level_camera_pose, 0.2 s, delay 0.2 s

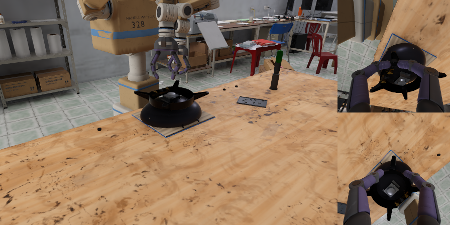R -16 305 971, -4 97 -22, -99 0 16, 46, tips 0 -31 146, 0 31 147. L 44 389 1260, -7 99 -16, 93 1 -38, 13, tips 0 16 130, 0 -14 130. Base. Camera 542, 0 43 90, 100 0 0
R496576493496597478401500516046t500500500i500500500 L511597565493599484593501462013t500500500i500500500 B500500500

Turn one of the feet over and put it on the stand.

L510602564493598484592501461011t500499500i500501500
